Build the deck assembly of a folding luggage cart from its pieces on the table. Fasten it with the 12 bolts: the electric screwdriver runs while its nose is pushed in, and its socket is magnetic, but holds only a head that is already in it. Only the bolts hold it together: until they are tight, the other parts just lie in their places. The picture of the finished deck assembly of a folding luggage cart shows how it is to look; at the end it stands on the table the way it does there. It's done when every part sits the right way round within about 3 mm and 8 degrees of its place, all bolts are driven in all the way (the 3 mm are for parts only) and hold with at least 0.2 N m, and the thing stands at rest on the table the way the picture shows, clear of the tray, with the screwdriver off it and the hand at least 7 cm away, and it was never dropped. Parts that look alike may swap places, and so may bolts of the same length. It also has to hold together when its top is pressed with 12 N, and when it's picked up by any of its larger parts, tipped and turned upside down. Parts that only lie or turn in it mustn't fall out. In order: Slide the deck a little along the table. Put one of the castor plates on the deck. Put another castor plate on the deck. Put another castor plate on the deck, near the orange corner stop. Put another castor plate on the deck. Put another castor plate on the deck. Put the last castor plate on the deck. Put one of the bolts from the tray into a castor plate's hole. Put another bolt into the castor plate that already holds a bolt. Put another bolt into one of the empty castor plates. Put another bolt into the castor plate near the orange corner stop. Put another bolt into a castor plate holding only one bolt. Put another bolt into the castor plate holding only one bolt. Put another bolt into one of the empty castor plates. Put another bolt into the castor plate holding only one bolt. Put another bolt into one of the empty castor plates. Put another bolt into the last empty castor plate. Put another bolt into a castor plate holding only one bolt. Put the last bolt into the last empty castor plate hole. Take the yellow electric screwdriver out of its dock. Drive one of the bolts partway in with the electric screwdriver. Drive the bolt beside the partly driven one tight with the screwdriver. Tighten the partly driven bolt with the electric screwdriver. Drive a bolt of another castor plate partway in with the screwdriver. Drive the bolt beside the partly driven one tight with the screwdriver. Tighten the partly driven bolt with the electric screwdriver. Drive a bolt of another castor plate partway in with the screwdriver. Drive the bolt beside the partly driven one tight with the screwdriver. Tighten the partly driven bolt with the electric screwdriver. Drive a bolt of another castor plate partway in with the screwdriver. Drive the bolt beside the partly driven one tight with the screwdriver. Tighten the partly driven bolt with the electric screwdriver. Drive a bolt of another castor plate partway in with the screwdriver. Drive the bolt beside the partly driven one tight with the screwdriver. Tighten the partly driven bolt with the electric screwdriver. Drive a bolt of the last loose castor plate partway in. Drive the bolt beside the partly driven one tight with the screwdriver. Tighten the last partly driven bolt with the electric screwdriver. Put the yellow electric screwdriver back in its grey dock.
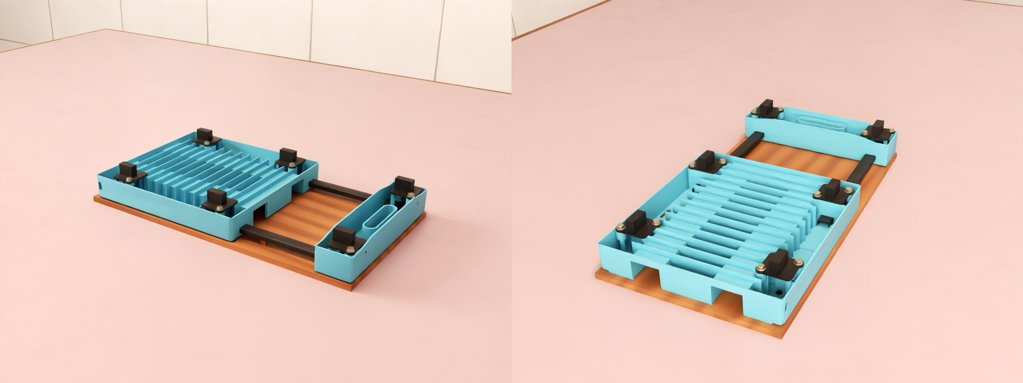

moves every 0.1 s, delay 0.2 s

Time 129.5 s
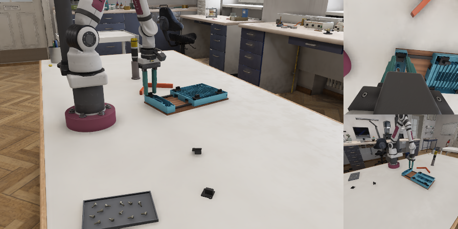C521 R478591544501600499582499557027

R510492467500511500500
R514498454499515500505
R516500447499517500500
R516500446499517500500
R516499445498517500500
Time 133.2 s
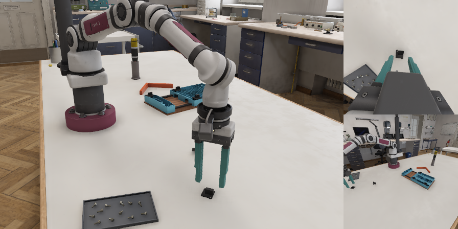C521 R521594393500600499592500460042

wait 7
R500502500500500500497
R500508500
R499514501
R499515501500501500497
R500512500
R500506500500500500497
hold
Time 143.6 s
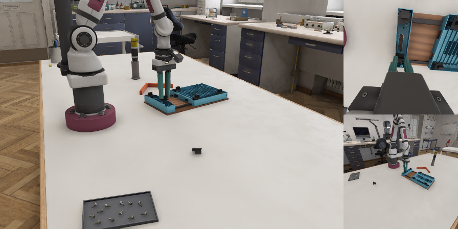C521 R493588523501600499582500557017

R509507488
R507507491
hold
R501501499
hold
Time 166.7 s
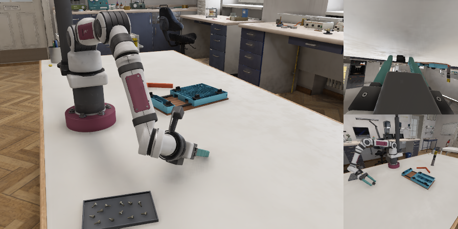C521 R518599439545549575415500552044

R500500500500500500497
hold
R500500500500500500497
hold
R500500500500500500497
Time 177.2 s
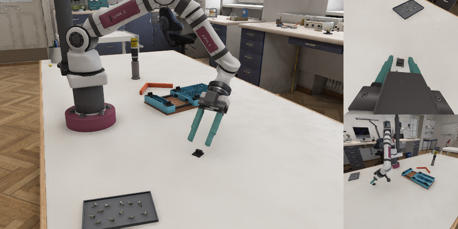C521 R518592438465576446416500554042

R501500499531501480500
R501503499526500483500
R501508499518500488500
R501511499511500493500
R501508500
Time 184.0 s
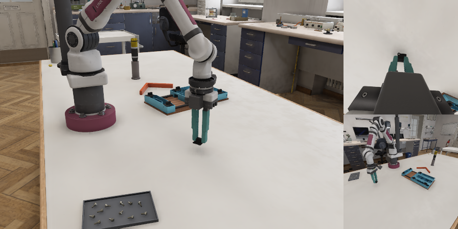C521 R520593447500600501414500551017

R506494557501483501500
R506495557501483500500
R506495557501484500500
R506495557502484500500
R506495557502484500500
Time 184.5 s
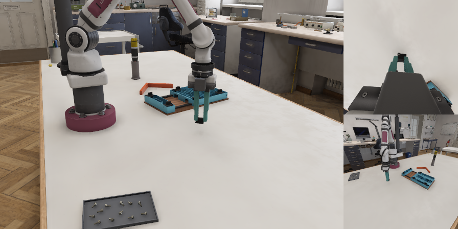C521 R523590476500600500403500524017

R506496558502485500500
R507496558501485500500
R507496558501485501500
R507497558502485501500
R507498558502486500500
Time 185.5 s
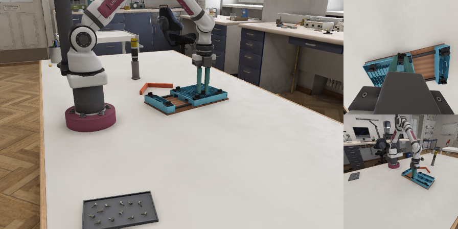C521 R530586535499600499404499472017

R508501557501487500500
R508501557501487500500
R507501554502488500500
R505504543502490499500
R503507530501493499500
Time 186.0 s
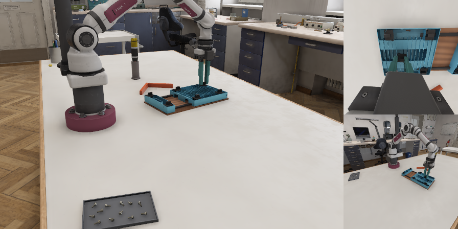C521 R534586565498600499413498450017

R502506516
hold
R501501501
R501500500501500500500
hold
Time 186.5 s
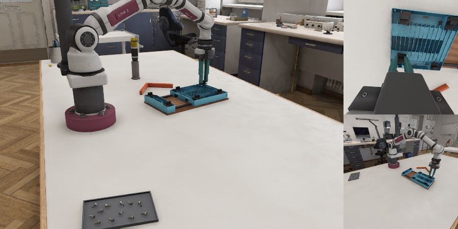C521 R535588575499600500418499443017

hold
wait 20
R500500501
R496502506
R491504513
R490506514
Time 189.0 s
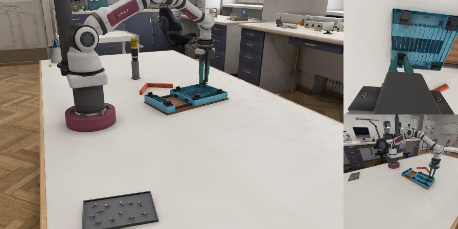C521 R535588575499600501418499443017

R492507512
R495505507
hold
hold
hold
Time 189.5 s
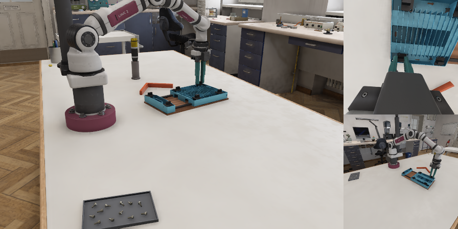C521 R531591581499600500418499443017

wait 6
R500501500
R500502500
hold
R500501500
R500501500
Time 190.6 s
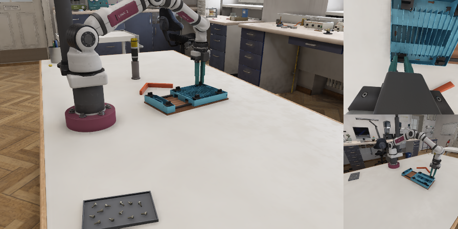C521 R531591581499600501418499443017

R500501500
R500501500
R500501500
R500501500
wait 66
R500501500500499500510
hold
R500501500500500500500
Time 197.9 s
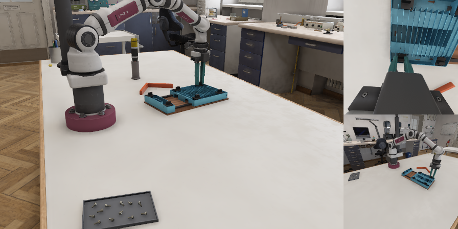C521 R531592581499600501418499443017

hold
R500499500
R500494500
R500489498
R497487490500502500500
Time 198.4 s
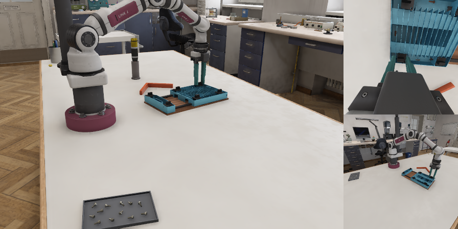C521 R531592581499600501418499443027

R493487480500505500503
R487492466500509500500
R483497454500512500496
R480499448499513501497
R479500447499513501500
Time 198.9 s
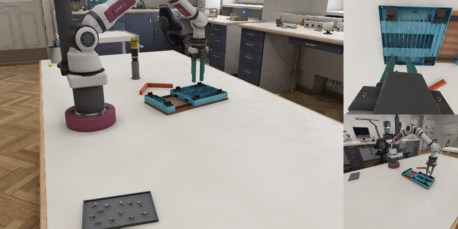C521 R527586571500600502413501451030

R479501447499514501497
R480501446499514501497
R480501446499514501500
R480500446498514501497
R480500447498513501500
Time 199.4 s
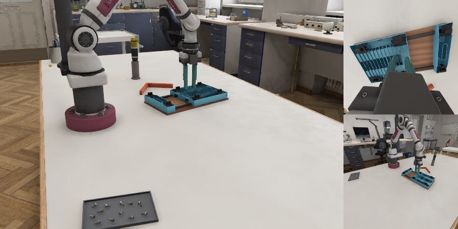C521 R517586543500600503404501473023

R481500447499513501497
R481500447499514501500
R480500446498514501500
R480501446498513501500
R480501446498513501500
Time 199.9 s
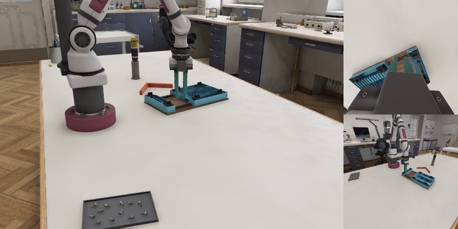C521 R507586516500600503400500497017

R479501446498514501500
R479501446498514501497
R480501446498514500507
R480501446498514501500
R480501446498514501500
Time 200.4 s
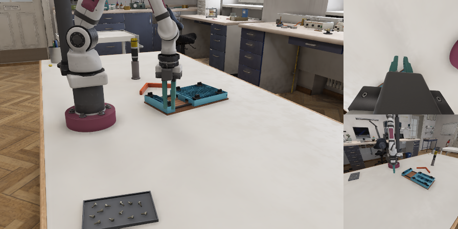C521 R496587488500600503402499521014

R480501446498515501500
R480501447498515501500
R480501447498515501503
R479502446498515501500
R479502445498515501497
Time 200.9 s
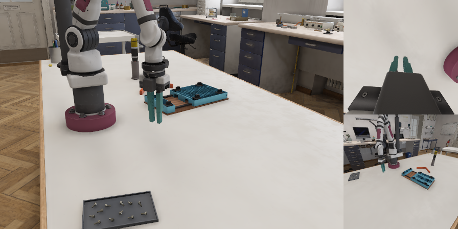C521 R486587461501600503411499546017

R479502446498515501500
R479503446498515501496
R479504446498515502500
R480503445498515502500
R480503445498515501500
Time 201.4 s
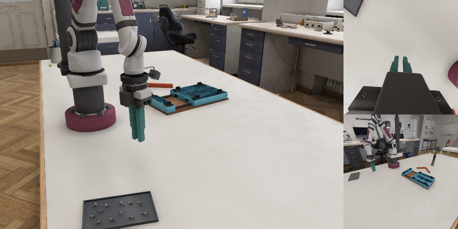C521 R476588434502600503426499568012

R480502446498515501500
R480502446498515501500
R480502446499515501500
R479503446499515501500
R479503446498516501500
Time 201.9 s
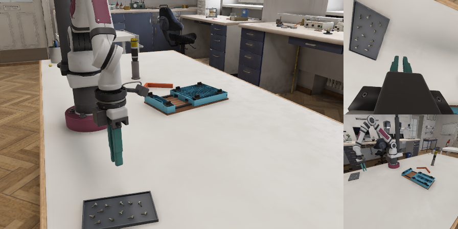C521 R466590406501600502447499585012

R479502447498516501500
R480502450498514500500
R483503459498511500500
R488503470499509501500
R494502483
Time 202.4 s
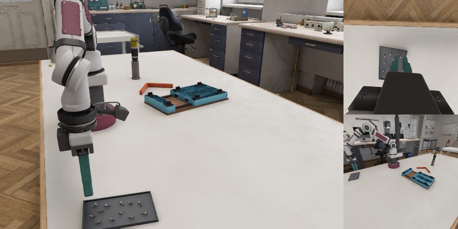C521 R455591380502600502471499596012

hold
R500500499498500500500
hold
R500500500
hold
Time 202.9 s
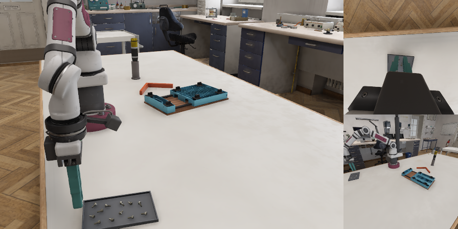C521 R453592374501600501477499597012

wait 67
R501500500501501499504
R505498503502506493500
R510496507502511485509
R515496511502517478500
R518498512502521474504
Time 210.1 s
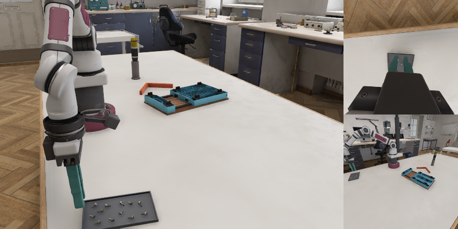C521 R455591375508600502482499598021

R517499510501521473500
R515500508499520475500
R514501507497518478500
R513501506496517481503
R511502505495516483500
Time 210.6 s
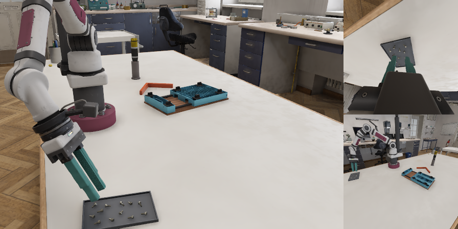C521 R463590380548587492517500599025

R510503505495515484500
R510505505494515484500
R510506505493516484500
R510506505492517484500
R510506504490517484500
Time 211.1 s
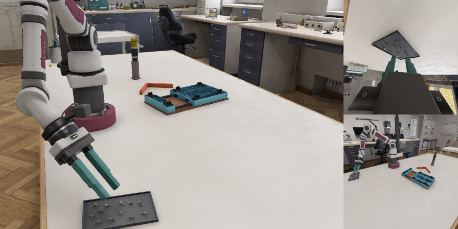C521 R469592382565570471541500591028

R507507501489513484500
R503508500489507485500
R501505499492503491500
hold
hold
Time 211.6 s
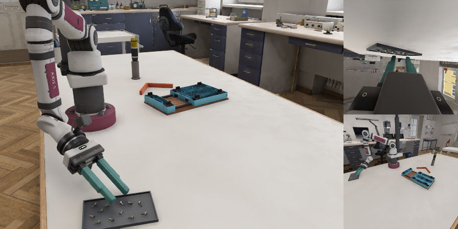C521 R472596384571541443563499578028

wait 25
R500500500500500500497
R501501500
R502502499500501499500
R503502498500501499497
R501501499500500500497
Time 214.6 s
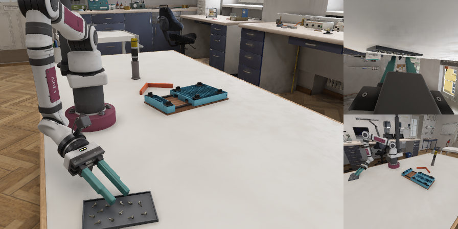C521 R473596384571540442563500578027

R500500500500500501497
R500500500500500500497
R500500500500500500497
R500500500500500500497
R500500500500500500497
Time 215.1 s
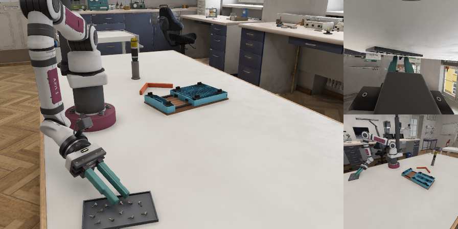C521 R473596383571540442563500577019

R500500500500500500497
R500500500500500500496
hold
hold
hold
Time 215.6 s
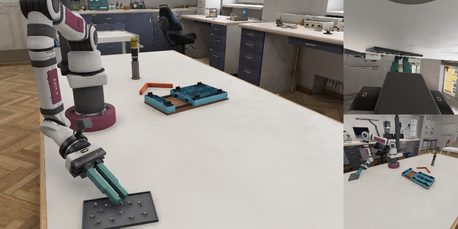C521 R473596383571540442563500577011

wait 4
R500502500
R500503500
R500503500
R500502500
R500502500
R500503500
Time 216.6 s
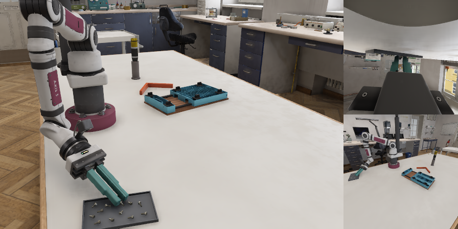C521 R473598383571539442563500577011

R500503500
R500503500
hold
R500500500
hold
